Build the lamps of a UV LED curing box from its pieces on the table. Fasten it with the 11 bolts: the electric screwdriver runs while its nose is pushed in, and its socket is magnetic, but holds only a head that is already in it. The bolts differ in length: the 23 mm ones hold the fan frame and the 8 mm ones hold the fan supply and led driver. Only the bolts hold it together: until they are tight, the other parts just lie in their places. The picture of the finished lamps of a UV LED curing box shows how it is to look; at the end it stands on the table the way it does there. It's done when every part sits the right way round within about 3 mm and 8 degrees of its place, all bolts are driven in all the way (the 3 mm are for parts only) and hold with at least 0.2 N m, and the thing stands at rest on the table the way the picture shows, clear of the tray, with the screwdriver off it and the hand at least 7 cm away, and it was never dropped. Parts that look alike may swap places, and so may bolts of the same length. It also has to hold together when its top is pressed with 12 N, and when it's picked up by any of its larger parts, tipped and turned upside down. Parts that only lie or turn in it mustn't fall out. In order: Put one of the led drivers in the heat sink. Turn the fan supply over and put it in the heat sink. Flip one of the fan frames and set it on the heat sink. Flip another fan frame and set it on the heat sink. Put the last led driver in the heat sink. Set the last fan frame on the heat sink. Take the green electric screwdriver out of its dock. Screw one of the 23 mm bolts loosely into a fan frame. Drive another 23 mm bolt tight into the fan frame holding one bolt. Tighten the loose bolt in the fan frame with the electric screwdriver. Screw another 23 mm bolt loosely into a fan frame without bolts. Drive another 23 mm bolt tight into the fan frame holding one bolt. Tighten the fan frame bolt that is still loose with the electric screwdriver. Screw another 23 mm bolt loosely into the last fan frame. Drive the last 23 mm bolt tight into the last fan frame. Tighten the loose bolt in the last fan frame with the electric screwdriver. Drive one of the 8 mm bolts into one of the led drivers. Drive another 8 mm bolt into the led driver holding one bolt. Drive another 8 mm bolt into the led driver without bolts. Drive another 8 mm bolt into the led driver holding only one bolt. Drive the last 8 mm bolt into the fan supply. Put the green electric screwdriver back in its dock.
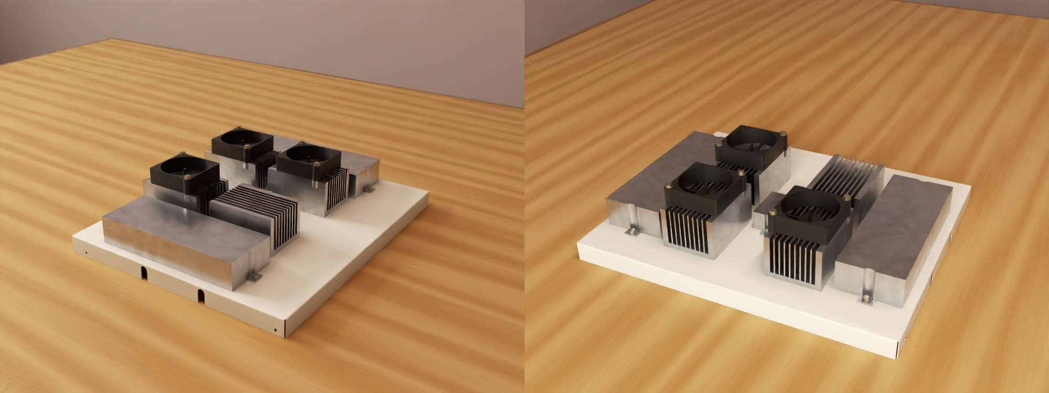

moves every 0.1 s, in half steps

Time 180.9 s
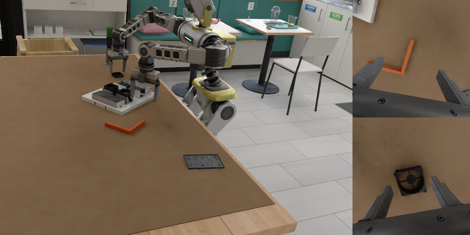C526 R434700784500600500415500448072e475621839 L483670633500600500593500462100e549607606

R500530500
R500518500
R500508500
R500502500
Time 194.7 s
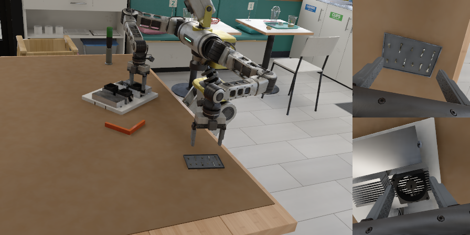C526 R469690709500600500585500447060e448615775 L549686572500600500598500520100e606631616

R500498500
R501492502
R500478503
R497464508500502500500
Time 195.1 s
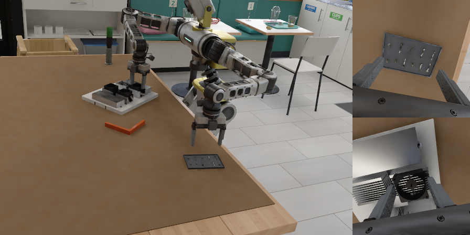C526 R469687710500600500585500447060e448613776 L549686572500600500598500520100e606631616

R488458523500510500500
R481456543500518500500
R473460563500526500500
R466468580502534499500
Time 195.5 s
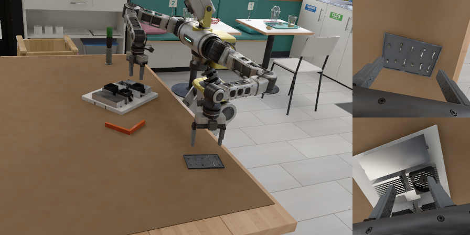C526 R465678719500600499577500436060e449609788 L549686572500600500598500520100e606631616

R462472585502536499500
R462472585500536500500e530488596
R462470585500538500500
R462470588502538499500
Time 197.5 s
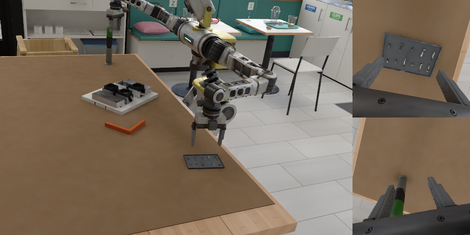C526 R423645815501600499449500414061e483617844 L549686572500600500598500520100e606631616

R460472585501536502500e491482492
R464474578503534500500
R473480560503526500500
R480486541501516502500
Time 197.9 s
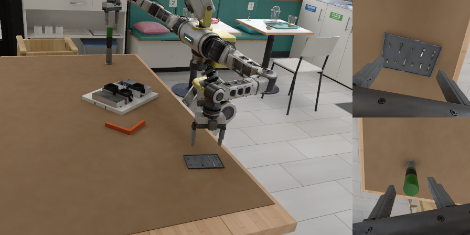C526 R416639832501600499429500430061e480614842 L549686572500600500598500520100e606630616

R489492520503508503500
R494496505
hold
hold
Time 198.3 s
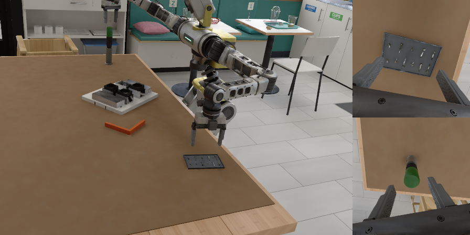C526 R414638835500600500427500432061e480613841 L549686572500600500598500520100e606630616

hold
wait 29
R501504502
R498514504
R497526505
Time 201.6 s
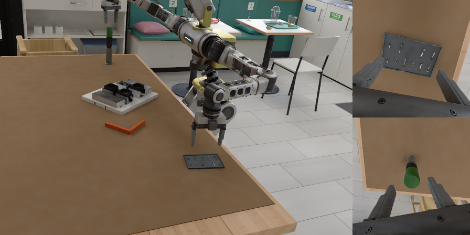C526 R414639835500600500427500432061e480614841 L549686572500600500598500520100e606630616

R494542505499500498500
R495554504
R495560504
R498560504500500500496
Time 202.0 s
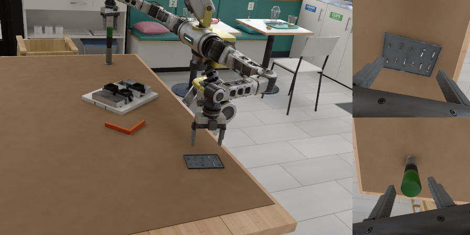C526 R413651836501600500427500432061e481617842 L549686572500600500598500520100e606630616

R498558501
R500554500500500500497
R502548499
R502536499
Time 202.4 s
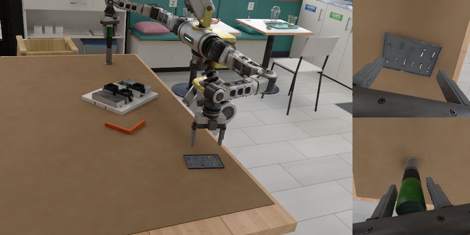C526 R413663836501600500427500432055e483619844 L549686572500600500598500520100e606630616

R500522500
R501510502
hold
R500500500
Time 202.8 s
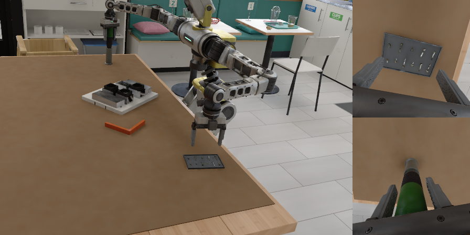C526 R413666836501600500427500432055e484620844 L549686572500600500598500520100e606630616

hold
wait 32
R500500500500500500460
R500500500500500500460
R500500500500500500463
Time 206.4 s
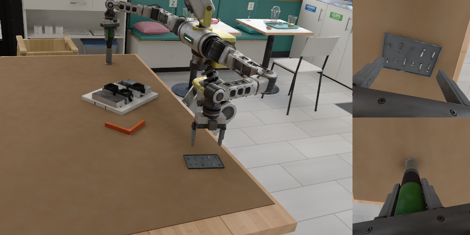C526 R413666836500600500427500432037e484620844 L549686572500600500598500520100e606630616

hold
L496506498500502500500
R500498500 L489516496500504500500
R500488500 L481530493500508500469
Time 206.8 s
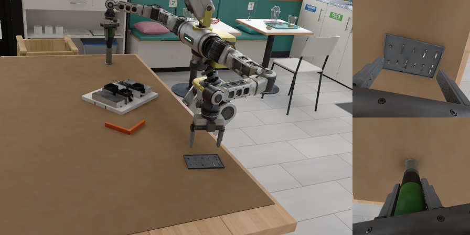C526 R413666836501600500427500432037e484620844 L548688571500600500598500519100e605629615

R500472500 L471544488500512500500
R502450499501500502500 L470546486501512502460
R500432497 L478536490501508502460
R499422498 L488520495498504501460
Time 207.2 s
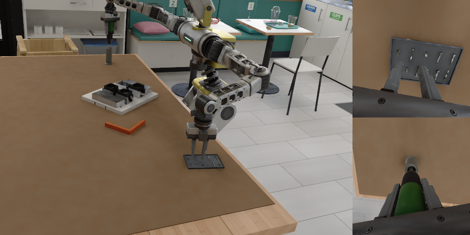C526 R413656836500600500427500432037e483618843 L542697569500600501599500511031e598627611

R499416498 L495508497498502501478
R502422490500492500500
R509436474500480500500
R518454453500466500500e502486499
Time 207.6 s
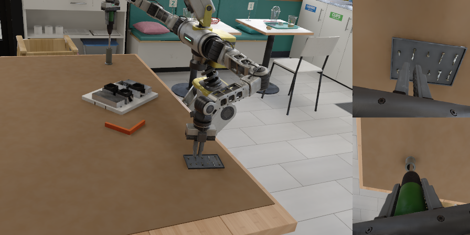C526 R414640834500600500432500427037e479614841 L542698568500600500599500510009e597626611

R526472432500448500500 Le500502500
R533486419500436500500e508492503
R535492412500432500500
R535492409500430500500
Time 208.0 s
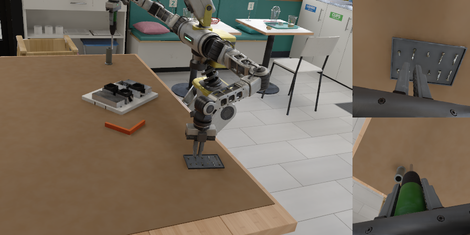C526 R421636815499600501477501403037e481613842 L542698568499600500599501510009e597626611

R532494409499428498500
R532494409499428498500
R534496408500430500500e487482488
R534496408500430500500
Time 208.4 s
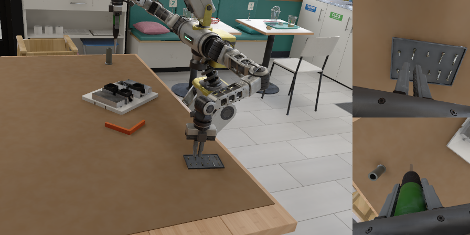C526 R429636795499600501531501405037e478610839 L542698568499600500599500510009e597626611

R535492409499428498500
R535494409499428498500
R534494408497430500500
R534494408499430498500e470470462
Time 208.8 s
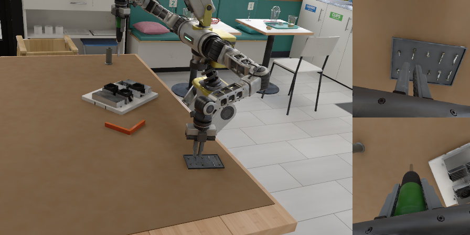C526 R436635775500600500575500434037e472606833 L542698568500600500599500510009e597626611

R534494408499430498500
R534492408500430500500
R534494408500428500500
R534494408497430500500e468472441
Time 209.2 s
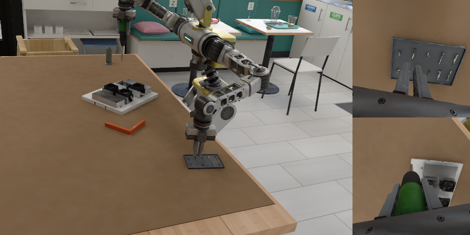C526 R443634757500600501597501477037e464599822 L542698568500600500599500510009e597626611

R535494409499430498500
R535492409500430500500
R534494408500430500500
R532494409499430498500e477482422
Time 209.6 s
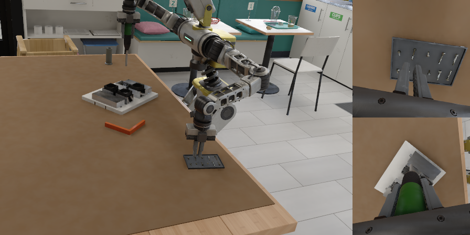C526 R451633736500600501595500530037e457594806 L542698568500600500599500510009e597626611

R534494410499430498500
R535494409498430501500
R535494409498430501500
R534492410500430500500
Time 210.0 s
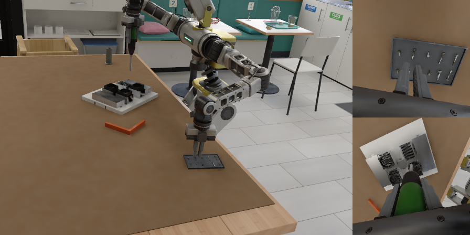C526 R458632716500600500566500575037e454592787 L542698568499600500599500510009e598627611

R534490410500430500500e501494409
R534492410499430498500
R535494412499430498500
R535494412498430501500
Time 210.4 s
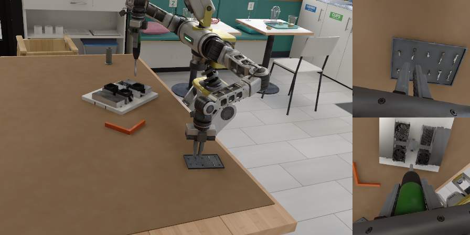C526 R467631694500600500510500599037e455592766 L542698568500600500599500510009e597627611

R532492412498430501500
R529496420500438500500
R525504434500448500500
R516510454498464501500
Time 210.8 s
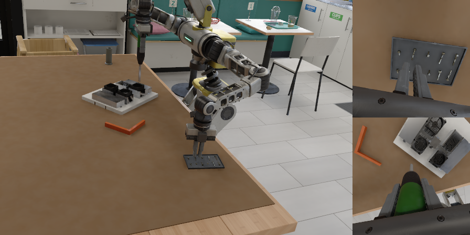C526 R473631677500600501467499594037e461593747 L542698568500600500599500510009e597627611

R509510477497482500500
R502506493499492498500
R499502498
hold
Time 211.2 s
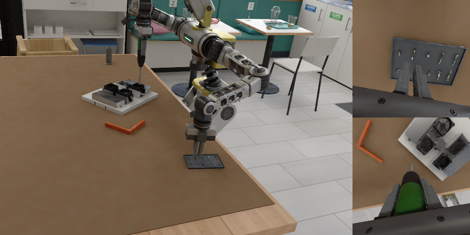C526 R474633675501600500461500592037e462595745 L542698568499600500599500510009e597627611

hold
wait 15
L500502503
L500506506
L499510511
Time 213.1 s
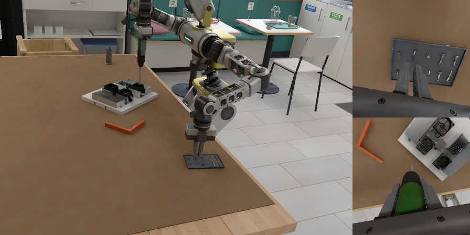C526 R474633675500600500461500592037e462595745 L542698569499600500599500510009e598627611

L499514517
L499518517
L500520513
L500518506
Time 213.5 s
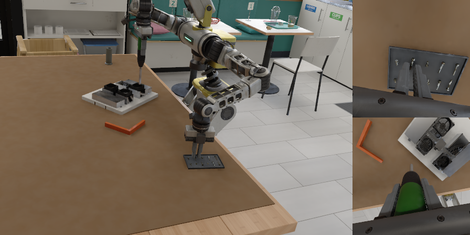C526 R474633675500600500461500592037e462595745 L542702572500600500599500511009e598627611

L498514501
L500510500
L501508502
hold
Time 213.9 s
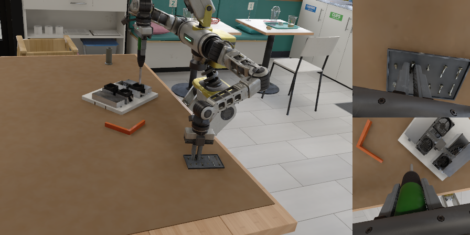C526 R474633675500600500461500592037e462595745 L541704572499600500599501510009e598627611

hold
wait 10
L500502500
L500502500500500500497
hold
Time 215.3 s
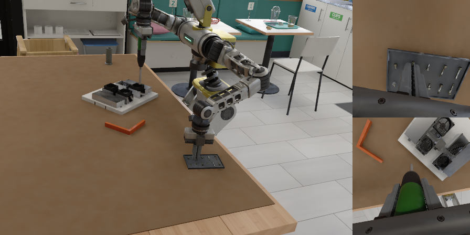C526 R474633676500600500461500592037e462595745 L541704572500600500599500510002e598627611

L500502500500500500497
hold
hold
L500502500500500500508
hold
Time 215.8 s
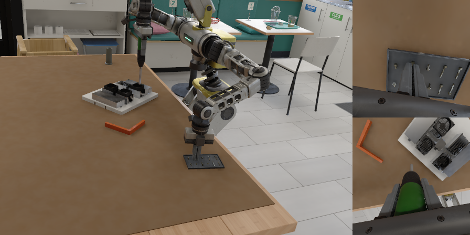C526 R474633675500600500461500592037e462595745 L541704572500600500599500510002e597627611

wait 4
L500500500
L500496500
L500488500
L500482500
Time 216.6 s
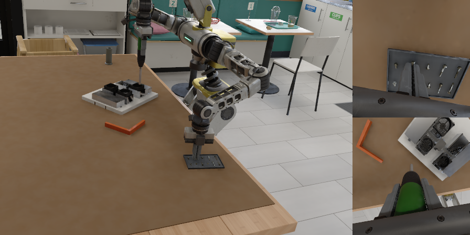C526 R474633675500600500461500592037e462595745 L541704572500600500599500510002e598627611

L500484500
L500488500
hold
L498498501
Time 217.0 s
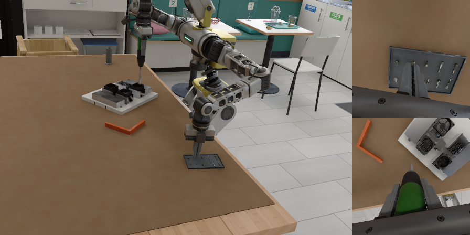C526 R474633675500600500461500592037e462595745 L541701572500600500599500510002e599627611

hold
hold
hold
L495498507504500502500
L487496519508498503500
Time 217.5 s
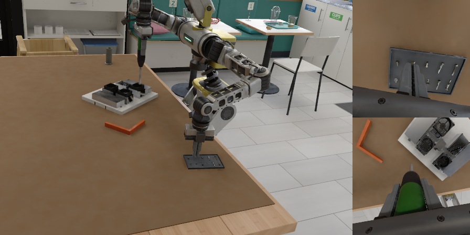C526 R474633675500600500461500592037e462595745 L541701573499600501599500510002e598627611

L474494541517496507500
L460490566526496509500
L450486583532494512500
L445484592536494514500
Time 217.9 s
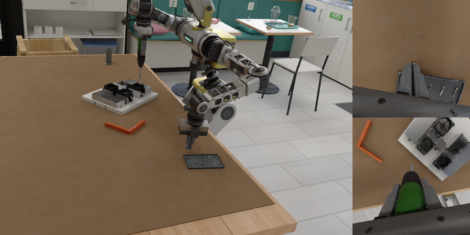C526 R474633675500600500461500592037e462595745 L532698586492598518599505515002e597626610

L443484594537494513500
L444484591537492513500
L444484591537492513500
L442482592537494513500
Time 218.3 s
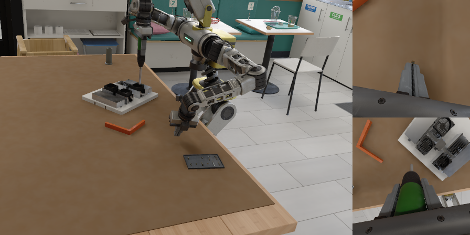C526 R474633675500600500461500592037e462595745 L520695606482588544597509522002e593625609

L443482594539494511500
L443482594539494511500
L442482592539494511500
L444480591539494511500
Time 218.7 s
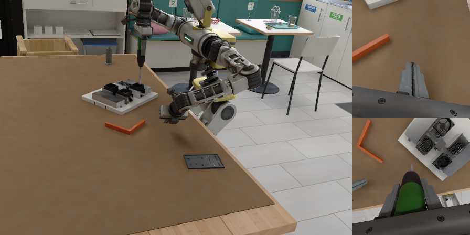C526 R474633675500600500461500592037e462595745 L507691627473570566595510529002e586624606

L444478591539494511500
L442478589539496511500
L441478588538496510500
L441478588538496510500e435508492
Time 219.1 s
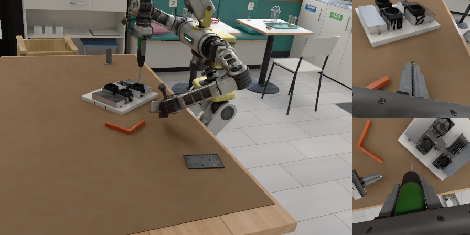C526 R474633675500600500461500592037e462595745 L494686647466546582594508534002e575625604

L444480588539496509500
L444480585539496509500
L447480583538498510500
L449480578535498510500e436538508
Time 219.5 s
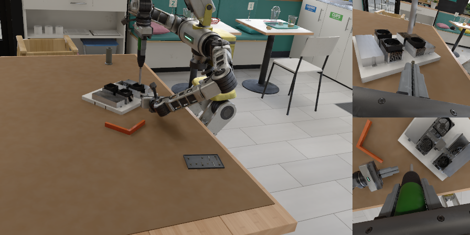C526 R474633675500600500461500592037e461594745 L482681666463518591593503538002e560631603

L458484565531498508500
L471488546521498506500
L484492527513498502500
hold
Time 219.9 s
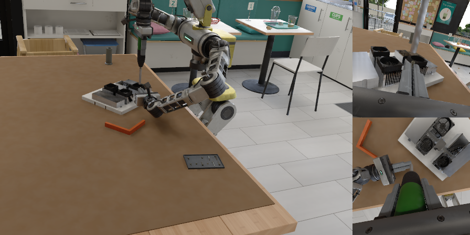C526 R474633675500600500461500592037e462595745 L475678677461500592592500539002e552637605

hold
hold
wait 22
R501498502
R504502502
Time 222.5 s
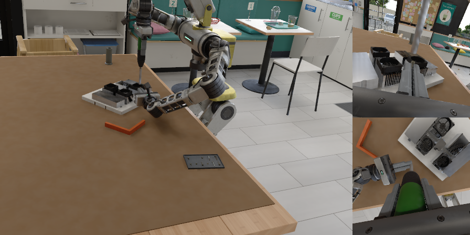C526 R474633676500600500461500592037e462595745 L475678677461500592592500539002e552637605

R504506502500500503500
R504512502
R505514503
R504512502 L500498500
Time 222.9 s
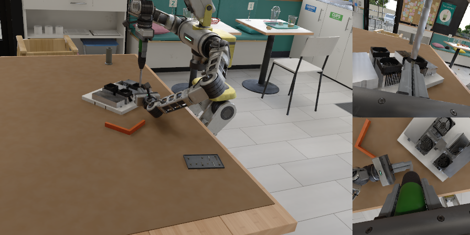C526 R475635676499600500461500592037e461596745 L475678677461500592592500539002e552637605

R502510499
R502510499
R500512500
R500512500
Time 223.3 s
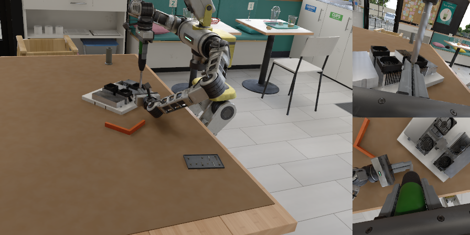C526 R475638676499600500461500592037e460597745 L475679677461501592592500539002e552637605

R500510500 L498494501501500502508
L498494501501500502508
R500506500
L500496500501500502490
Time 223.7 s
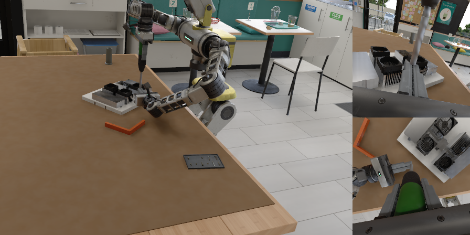C526 R475639676499600500461500592037e460597745 L475679677461501592592500539001e551637605

L500496500501500502508
L500496500503500500490
hold
hold
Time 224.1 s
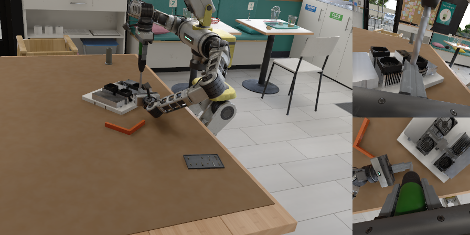C526 R475639676499600500461500592037e460597745 L475679677461500592592500539000e551637605

hold
R500500500
R500498500
R501498502
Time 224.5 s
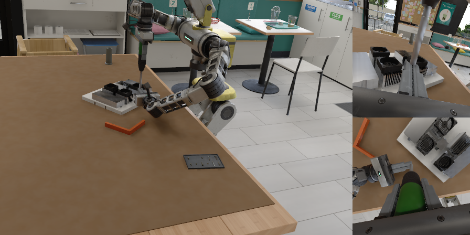C526 R475638676499600500462500592037e460597745 L475678677461500592592500539001e551637605

R501498502
hold
R500500500
L500498500500500500508
